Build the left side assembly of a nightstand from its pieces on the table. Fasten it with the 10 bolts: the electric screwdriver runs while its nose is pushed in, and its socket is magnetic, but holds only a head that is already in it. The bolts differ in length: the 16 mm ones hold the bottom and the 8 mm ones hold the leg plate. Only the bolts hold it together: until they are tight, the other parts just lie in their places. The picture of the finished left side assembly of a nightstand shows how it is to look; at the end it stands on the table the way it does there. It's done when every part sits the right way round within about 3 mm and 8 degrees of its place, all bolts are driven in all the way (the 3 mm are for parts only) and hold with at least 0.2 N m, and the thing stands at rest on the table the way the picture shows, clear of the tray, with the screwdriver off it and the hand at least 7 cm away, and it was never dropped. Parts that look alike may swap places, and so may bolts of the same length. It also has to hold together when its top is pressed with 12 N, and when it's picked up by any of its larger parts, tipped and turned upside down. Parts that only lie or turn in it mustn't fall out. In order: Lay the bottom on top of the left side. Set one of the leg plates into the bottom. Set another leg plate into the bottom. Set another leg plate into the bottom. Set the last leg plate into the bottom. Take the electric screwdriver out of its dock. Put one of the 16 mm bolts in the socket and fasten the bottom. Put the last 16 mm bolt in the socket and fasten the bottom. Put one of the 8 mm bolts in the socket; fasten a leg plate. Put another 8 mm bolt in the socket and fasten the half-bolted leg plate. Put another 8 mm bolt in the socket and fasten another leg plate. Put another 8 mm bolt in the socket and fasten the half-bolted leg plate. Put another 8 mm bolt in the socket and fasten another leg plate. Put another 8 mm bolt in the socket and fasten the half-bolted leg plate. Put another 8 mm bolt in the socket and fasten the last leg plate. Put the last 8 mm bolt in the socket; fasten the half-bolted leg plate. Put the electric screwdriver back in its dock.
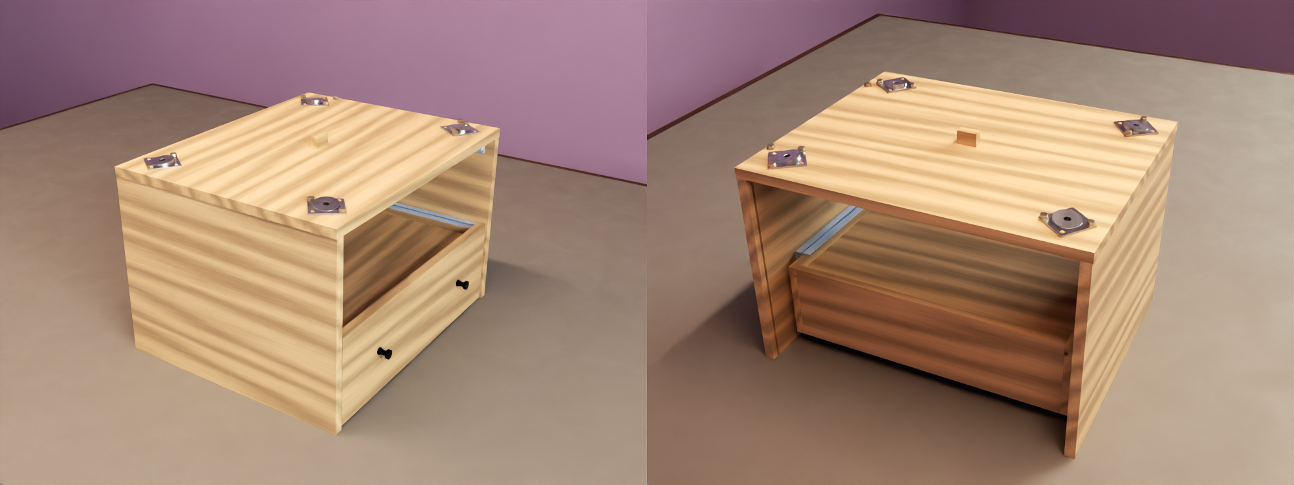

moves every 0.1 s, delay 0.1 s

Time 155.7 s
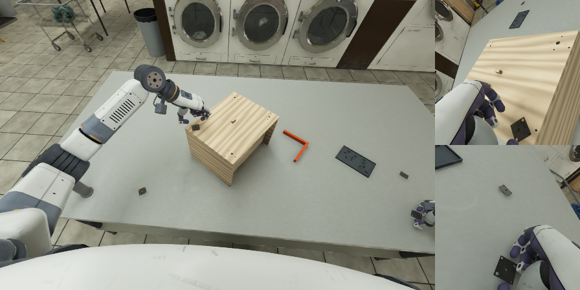C553 R695676296500600501564499577022t516521606i517572607m506543572r490540564l479539558e633589222 L481619366500600504402501478026t517482607i516425607m506457574r490460566l479461560e406593302

Rt501504500i500497500m500500497r500500497
R500503500t501505500i500496500m500500497r500500497l501501498
Rt501503500i500499500m500500497r500500497l500500498
Rt500498501i499502501m500500497l500500498
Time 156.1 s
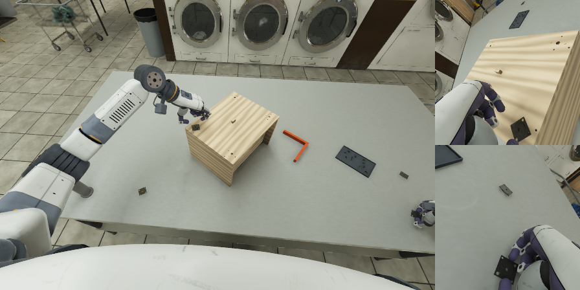C553 R695676296500600501564500577015t517526605i517567606m506543569r490540561l480539555e633589222 L481619366500600504402501478026t517482607i516425607m506457574r490460566l479461560e406593302

Rm500501500r500501500l499501500
Rt500500501i500500501m500500503r500501502l500501502
Rt501502500i500498500m500500502
Rr500501500l500500501
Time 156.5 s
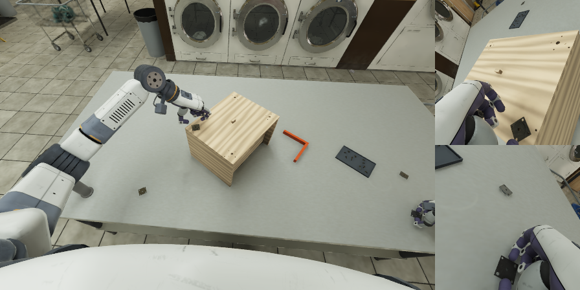C553 R695676296500600501564499577016t516525605i517568606m506544568r490541560l479540554e633589222 L481619366500600504402501478026t517482607i516425607m506457574r490460566l479461560e406593302

Rt501503500i501497500m500500499
Ri500497500l500500499
hold
Rm500500499
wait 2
Rt500502500
hold
Re489517499
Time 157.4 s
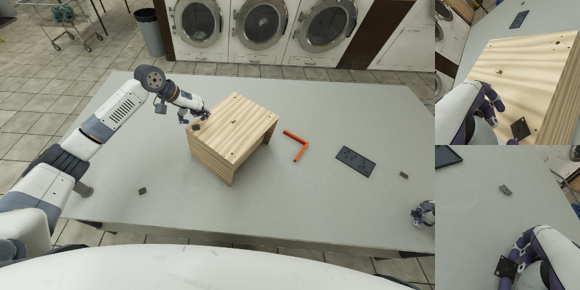C553 R695676296500600501564499577014t517527606i517567607m506544567r490542560l479540554e633589222 L481619366500600504402501478026t517482607i516425607m506457574r490460566l479461560e407593302

hold
hold
hold
hold
hold
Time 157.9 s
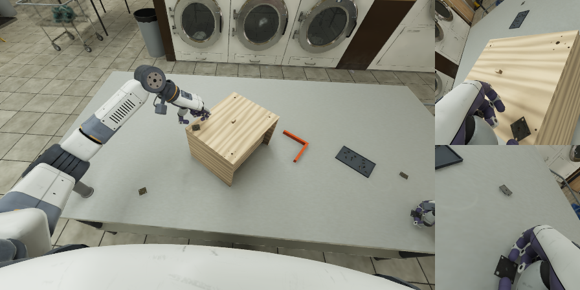C553 R695677296500600501564499577013t517527606i517567607m506544567r490542560l479540554e631593222 L481619366500600504402501478026t517482607i516425607m506457574r490460566l479461560e407593302

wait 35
Rt499502499
hold
hold
hold
Rt500502500r500500499 L502500500
L504499500498499499500
R501502499m500501499l500500499 L506498499495497498500
R501501499m500501498r500501498l500501499 L509497498492495498500
R500499500 L512496498490493498500
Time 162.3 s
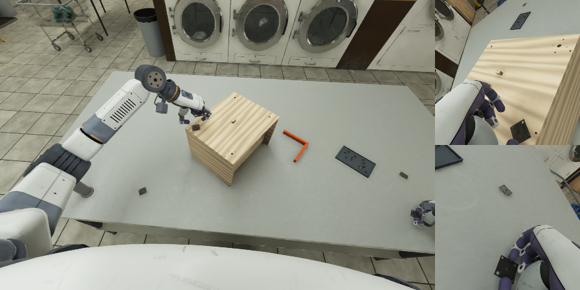C553 R695676296500600501564499577014t517527606i517567607m506544567r490542559l479540554e631593222 L483619365502600500403502476026t517482607i516425607m506457574r490460566l479461560e407593303

R500494500t499501499r500500499 L513496497489492497500
R498486500501500500500t500503499 L514495496488491496500
R493474502502499501500m500500501r500500501 L514495495487491496500
R484468504505497503500r500500501 L514495496487491496500
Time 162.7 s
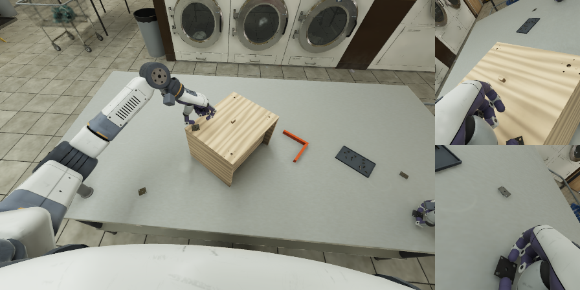C553 R694675295500600501564500577013t516527606i517566607m506545565r490542558l479541553e631591219 L487617364506599488406502467026t517482607i516425607m506457574r490460566l479461560e411594305

R471470508508495506500 L514496496487491496500
R460474510511493508500t500502500l500499501 L515496495486491496500
R454477512513492509500 L515496495486491496500
R453478513514491510500i501497499m500499501 L515496495487491496500
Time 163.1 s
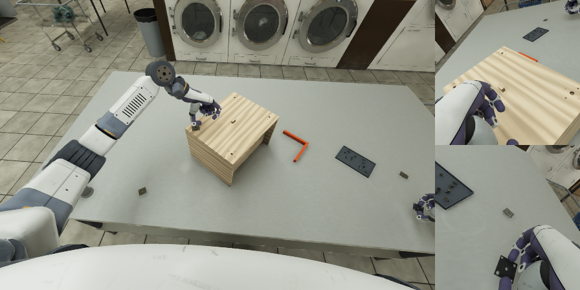C553 R683662299493599511559495580013t516528606i517566607m506545566r490542559l479541553e632585209 L494615361516593468412499453026t517482607i516425607m506457574r490460566l479461560e415595306

R453480513514491510500t500502499 L514496496487491496500
R452480513514491510500 L515496495487491496500
R452480513514492510500 L515496495487491496500
R452480513514492510500 L515496495487490496500
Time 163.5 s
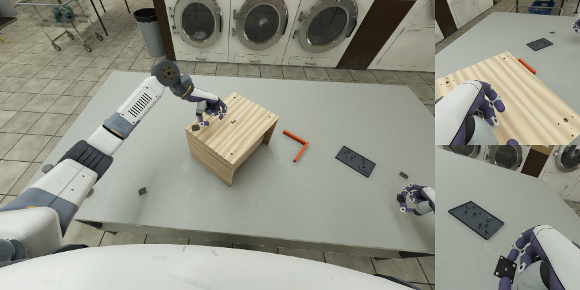C553 R663653305477593528550486586012t516528606i518566607m506544567r490542559l478540554e626589201 L501613358526585454418494443026t517482607i516425607m506457574r490460566l479461560e419596307

R453480513514492510500i500497500 L514496495487491496500
R452481513514491510500e479522495 L514496495486491496500
R453480514514491510500 L515496495486491496500
R453481514514491510500 L515496495487491496500
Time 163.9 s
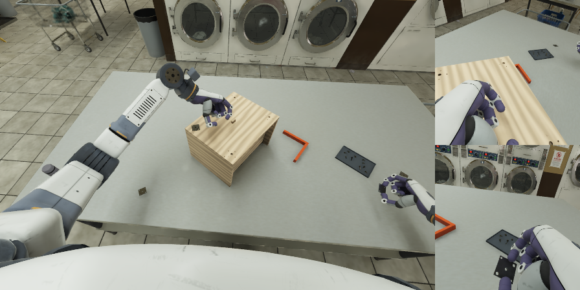C553 R645645310463584540544477587012t516528606i518566608m506544567r490542559l478540554e618597196 L506611356536574444425488435026t517482607i516425607m506457574r490460566l479461560e422598307

R454481513514492510500 L514496494487491496500
R453482513514492510500 L514496494487490496500
R453481513514491510500e476523507 L515496494486490496500
R453481514514491510500 L515497494486491496500
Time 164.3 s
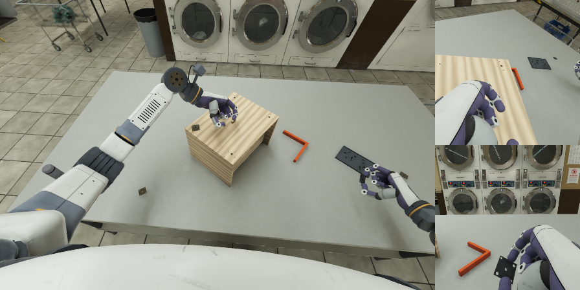C553 R622636316446567551536464586012t516528606i518566608m506544567r490542559l478540554e608608197 L514609353550558436434477428026t517482607i516425607m506457574r490460566l479461560e425601305

R453482515514492509500 L515497494487491496500
R453482515514492509500 L515496494487491496500
R453481515514491510500i500497498e476521516 L514496493487491496500
R452480515514491510500 L514496493487491496500
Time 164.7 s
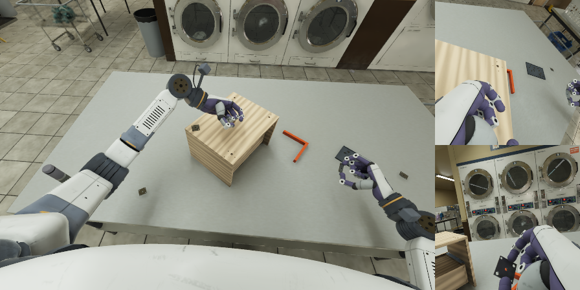C553 R604628322433550555532453582012t516528606i518566608m506544567r490542559l478540554e597617202 L520607351560544434442468426026t517482607i516425607m506457574r490460566l479461560e427605303

R453481515513492509500t501502499 L514497494487491496500
R453481516513492509500 L515496494486491496500
R453482515514491510500 L515497493486491496500
R453482515514491510500e471515525 L515499492487491496500
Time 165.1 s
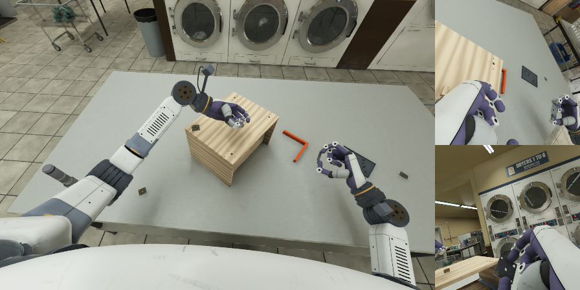C553 R581618329420527553529440575012t517528606i517566607m506544567r490542559l478540554e586625210 L527604348572525436450455426026t517482607i516425607m506457574r490460566l479461560e429609300

R451481515514492509500e480511523 L515500492487490496500
R453481515513492509500e488507522 L515501493487491496500
R456483514512492509500e490506523 L515502492488491496500
R463486512510494507500 L515502493489492497500
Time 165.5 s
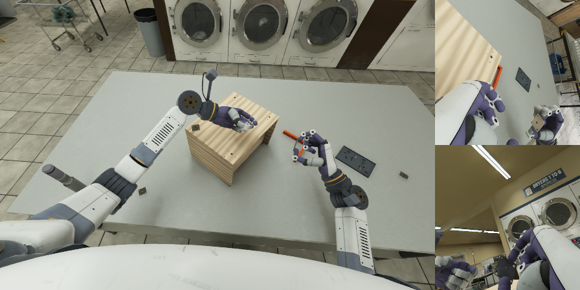C553 R561609335411505546530430565012t517528606i517566607m506544567r490542559l478540554e577630220 L534603345582509443457444430026t517482607i516425607m506457574r490460566l479461560e432613296

R473490509508496505500 L516502492491494498500
R483493505505497503500t499502499 L516501492493496498500
R493497502 L515501491496497499500
L514500492498498499500
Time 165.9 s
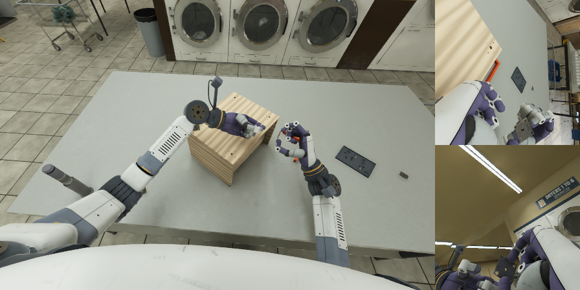C553 R549604338409493540531425559012t517528606i517566607m506544567r490542559l478540554e571632228 L540604342586500450461437433026t517482607i516425607m506457574r490460566l479461560e435617292

L512499493e501499502
L509500495
hold
hold
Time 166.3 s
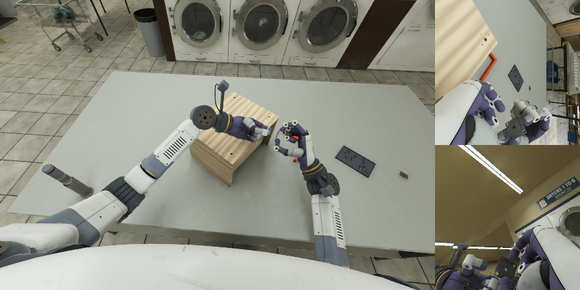C553 R548604339408493539531425558012t516528606i517566607m506544567r490542559l478540554e571632228 L546603339588497452462435434026t517482607i516425607m506457574r490460566l479461560e437617292

hold
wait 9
Rt501502499
hold
hold
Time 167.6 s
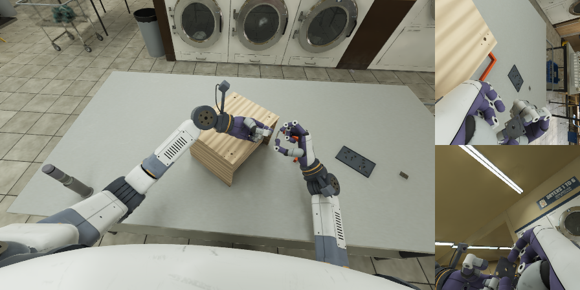C553 R548604339408493539531425559012t516528606i517566607m506544567r490542559l478540554e571632228 L546603339587497452461435434026t517482607i516425607m506457574r490460566l479461560e437617292

hold
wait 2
Rt499503499
hold
hold
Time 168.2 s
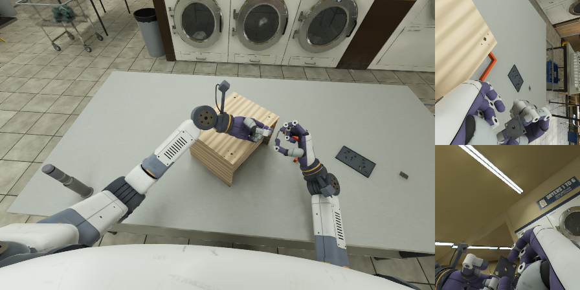C553 R548604339408493539531425559012t517528606i517566607m506544567r490542559l478540554e571632228 L546603339587497452461435434026t517482607i516425607m506457574r490460566l479461560e437617292

hold
Rt501502499
L501500499
L505500497e498496504
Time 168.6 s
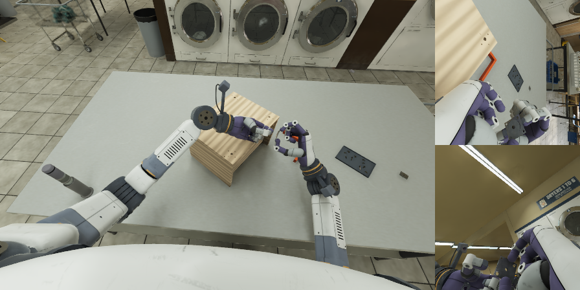C553 R548604339408493539531425559012t516528607i517566607m506544567r490542559l478540554e571632228 L546603339587497452461435434026t517482607i516425607m506457574r490460566l479461560e437617292

L508500496500501500500
L508500496501501500500e498494507
L508500495
L507500496
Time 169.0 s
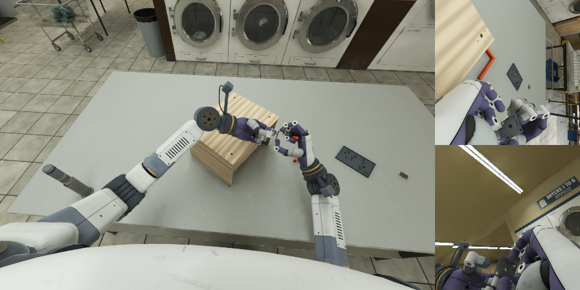C553 R548604339408493539531425559012t517528607i517566607m506544567r490542559l478540554e571632228 L549604337587497451461435435026t517482607i516425607m506457574r490460566l479461560e436616293

L506500497
hold
hold
L500500500t500498499i500502500
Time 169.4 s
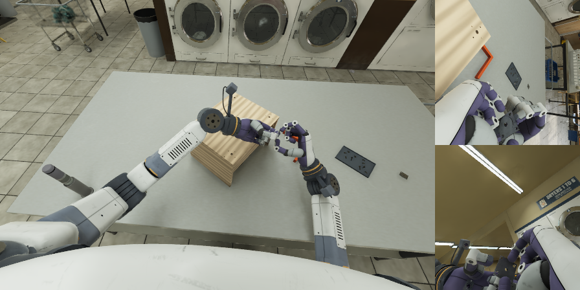C553 R548604339408493539531425559012t517528607i517566607m506544567r490542559l478540554e571632228 L551604336587497451461436434026t517482607i516425607m506457574r490460566l479461560e437615294

hold
Lt500495499i501504499m500500497r500500498l500500498
Rt500503499 Li501504499r500500497l501500497
Li500503499m500500497
Lt500498500i500502500m500500497r500500497l501499497
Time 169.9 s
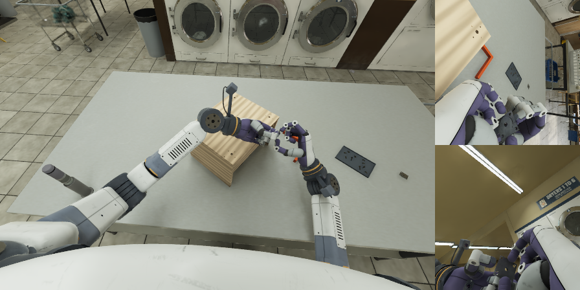C553 R548604339408493539531425559012t517528607i517566607m506544567r490542559l478540554e571632228 L551604336587497451461436434019t517477606i517429607m506456572r490460563l479461557e437615294

Lt500497500i500502500m500500497r500500497
Ri501498499 Li500503500m500500497l500500498
Lt500497500i500503500m500500497r500500497l500500498
Lt500497500i500503500m500500497l500500498
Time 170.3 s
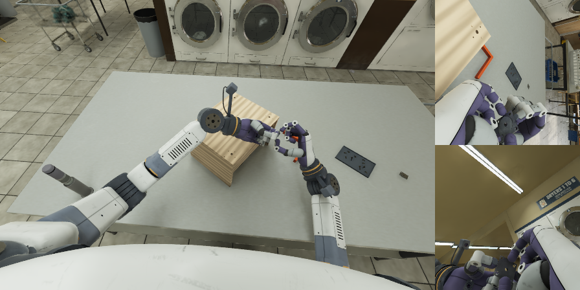C553 R548604339408493539531425559012t517528607i518566607m506544567r490542559l478540554e571632228 L551604336587497451461436434015t517474606i517432607m506456568r490460560l479460555e437615294

Lm500500497r499499498l500499498
Lt501497499m500499498
Lt501497499i500503499r500498499
Lt501497499
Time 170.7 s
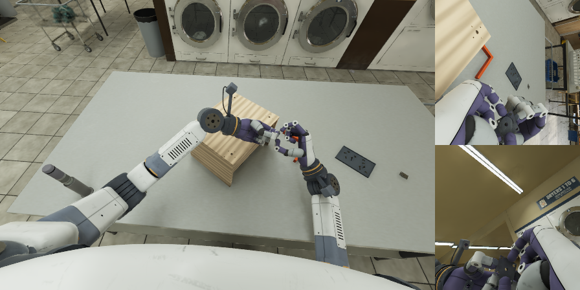C553 R549604339408493539531425559012t517528606i518566607m506544567r490542559l478540554e571632228 L551604336587497451461436434014t517473606i517433607m506456565r490459558l479459552e437615294

Lr500499500
Lt500496499
Ri500497500 Li500503500
hold
hold
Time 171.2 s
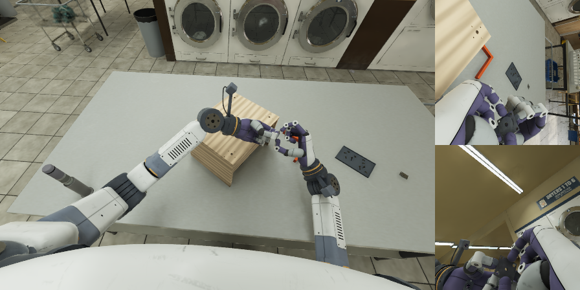C553 R549604339408493539531425559012t517528606i518566607m506544567r490542559l478540554e571632228 L551604336587497451461436434013t517473606i517433607m506455564r490458558l479459552e437615294

hold
hold
Rt501502499
hold
Rr500500501
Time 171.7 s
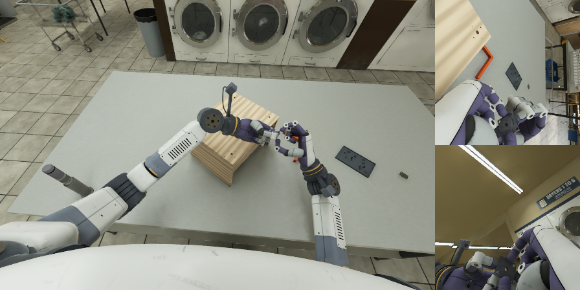C553 R549604339408493539531425559012t517528606i518566608m506544567r490542559l478540554e571632228 L551604336587497451461436434013t517473606i517433607m506455564r490458558l479459552e437615294

Rt501499500i500500499m500500502r500500502l501500501
Rt499494500i499505499m500500505r500498503l501499503 Lt500497499
Rt499492502i499509500m500500506r500499503l501498503 Lm500500501
Rt499492500i498509500m500500505l500498503 Ll500500501
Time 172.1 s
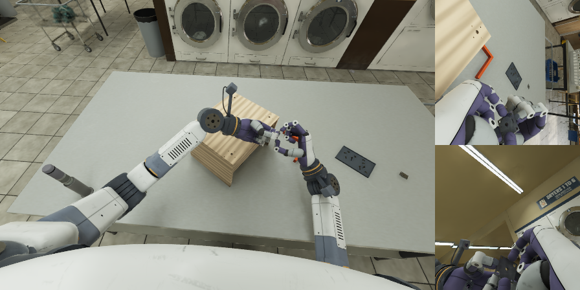C553 R548604339408493539531425559014t517526606i518567607m506543569r490541561l479540555e571632228 L551604336587497451461436434013t517473606i517433608m506455564r490458558l479459552e437615294

Rr500500502l500500502 Lr500500501
Rr500500502 Lm500500501
Rr500500502l500501501 Lt500498500
Rr500500502l500500501
Ri500499500 Ll500500501
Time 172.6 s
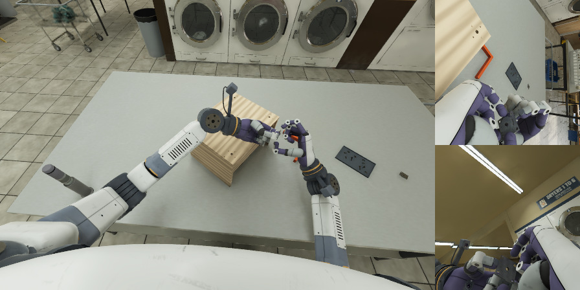C553 R548604339408493539531425559026t516518606i516576607m506543574r490541564l479539558e571632228 L551604336587497451461436434013t517473606i517433608m506455566r490458559l479459553e437615294

Lt501498499r500501501
Lm500501501
Li500502499
hold
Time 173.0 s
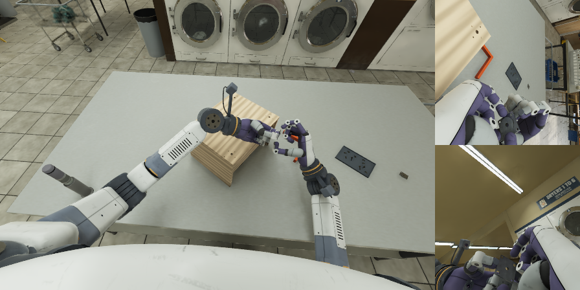C553 R548604339408493539531425559026t516518606i516575607m506543574r490541566l479539559e571632228 L551604336587497451461436434013t517473607i517434608m506456566r490459560l478459554e437615294

hold
Lt500498499
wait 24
Lt499498499
hold
hold
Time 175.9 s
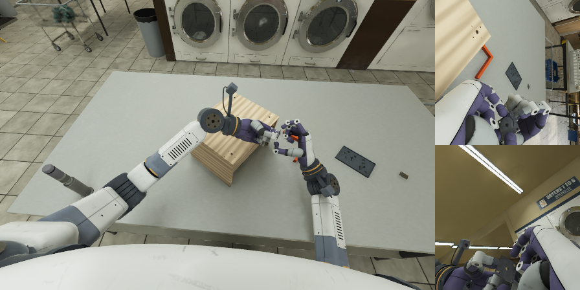C553 R548604339408493539531425559026t516518606i516575607m506543574r490541566l479539559e571632228 L551604336587497451461436434013t517473607i517434607m506456567r490459560l478459554e437615294

Lt500498499
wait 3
R502500499 L499500500
R507501497e506499497 L494500503
R514501494 L490500504501501501500
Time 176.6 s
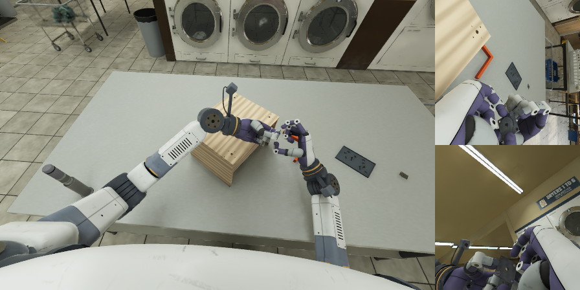C553 R549604339408493539531425559026t516518606i516575607m506543574r490541566l479539559e571632228 L551604336587497451461436434013t516473606i517433608m506456567r490459560l478459554e437615294

R523501491499500497500 L491500500503503504500
R527500490498500494500 L496500494506505507500
R525498493496499489500 L502501487508507511500
R520496497494499485500 L505502483510508513500
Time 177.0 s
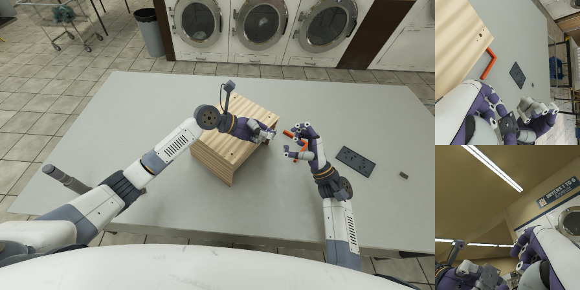C553 R557604335408497539528425560026t516518606i516575607m506543574r490541566l479539559e578631225 L548604336585504448462436433013t516473606i517433608m506456567r490459560l478459554e435614296

R517496499493499482500e548483493 L504503482510509513500
R515496499493499481500 L502504483511508513500
R514495500493499482500 L500505486511507514500
R514495500493500482500 L498505487511507514500
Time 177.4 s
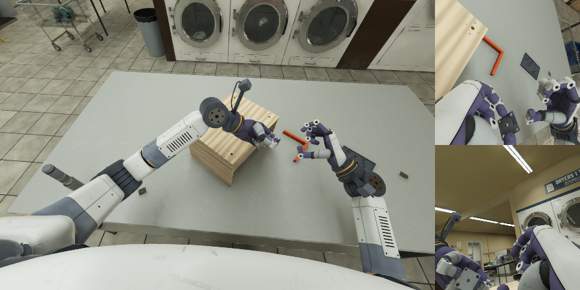C553 R565604334410523537509426567026t516518606i516575607m506543574r490541566l479539559e596624223 L548606329576527440465440428013t516473606i517433608m506456567r490459560l478459554e435608301

R514495500493500481500 L496505489511507514500e500483516
R514495500493499482500 L494506491511506514500
R514495500493499482500 L492506493512505514500
R514496500493500482500e540460503 L490506494512504514500
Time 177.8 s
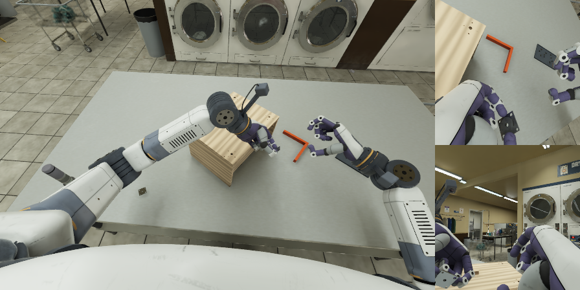C553 R570603334418546533492432573026t516518606i516575607m506543574r490541566l479539559e614612223 L547609324564548440469444423013t516473606i517433608m506456567r490459560l478459554e435602308

R513496500493500481500 L489506496512504514500t501498499
R513496500493499482500 L488505498512503514500
R514495500493499481500 L486505500512503514500
R514496500493499482500 L484504502512502514500
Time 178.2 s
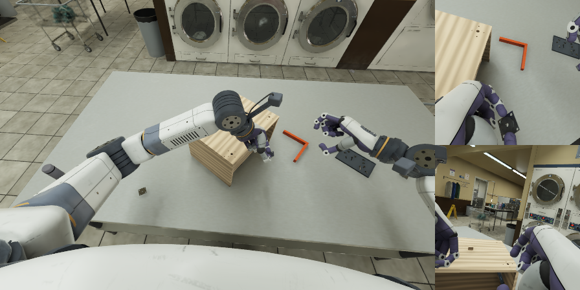C553 R577602334435572526472447580026t516518606i516575607m506543574r490541566l479539559e630595225 L541612323547572448476454414013t517473606i517433607m506456567r490459560l478459554e436596312

R513496500493499482500 L483502504513502514500
R513497501493499481500 L482501505514501514500
R513497501493499481500 L481502507513501513500
R513497501493500482500 L480503508513500513500
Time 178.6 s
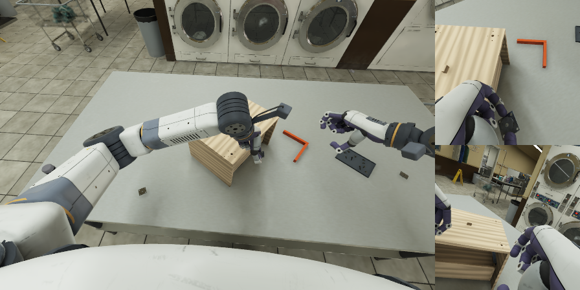C553 R584601334457589517459464584026t516518606i516575607m506543574r490541566l479539559e639577229 L534614324530588463482467407013t517473606i517433607m506456567r490459560l478459554e435590316

R512497500493500482500 L479504510514500513500
R512497500493499482500 L479505510514500512500
R512498500494499483500 L479506511514499512500t500498500
R511499501494499484500 L479506511514499512500e495488504
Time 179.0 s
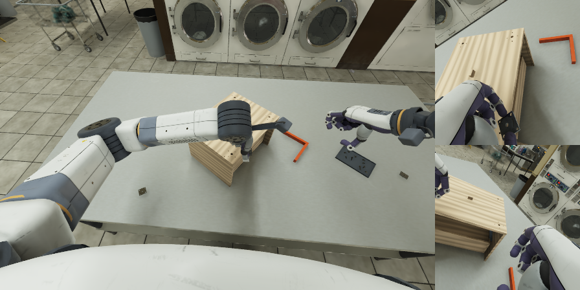C553 R589600334478597508453482586026t516518606i516575607m506543574r490541566l479539559e642566235 L526616328515597478486480403013t517473606i517433607m506456567r490459560l478459554e434585318

R508499500495500488500 L481508510513499510500
R505498500497500492500 L484510509510499508500t500498499
L490513505506499505500
L495515503503500503500
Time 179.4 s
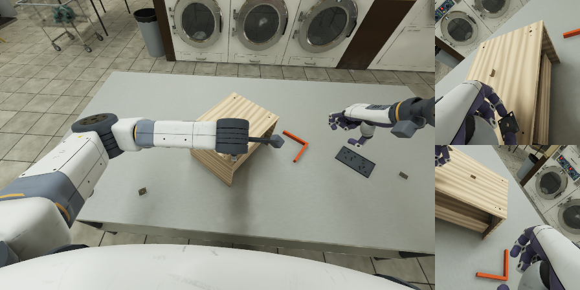C553 R594600333498600500450499587026t516518606i516575607m506543574r490541566l479539559e642568240 L516620334499600499490498401013t517473607i517434607m506456567r490459560l478459554e431583319

L498515501
L500512501
R500500501 L500507500501500500500
hold
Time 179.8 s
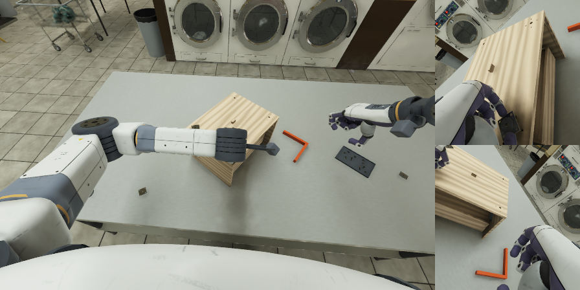C553 R594600333499600500450500587026t516518606i516575607m506543574r490541566l479539559e642568241 L514625335496600501490501401013t517473607i517434607m506456567r490459560l478459554e431585318

R500500500
hold
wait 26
L500502501500499500500
L500504501
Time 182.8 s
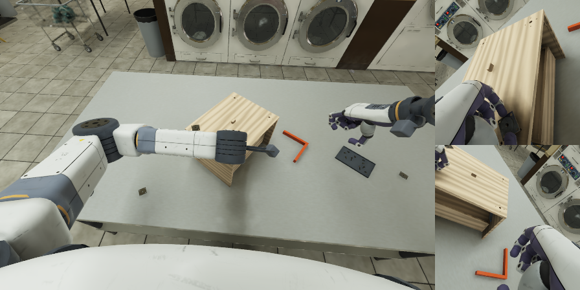C553 R594600333499600500450499587026t516518606i516575607m506543574r490541566l479539559e642569241 L514626335496600502490502401013t517473607i517434607m506456567r490459560l478459554e431585318

L500505501499499500500
L500504500
L500503500
hold
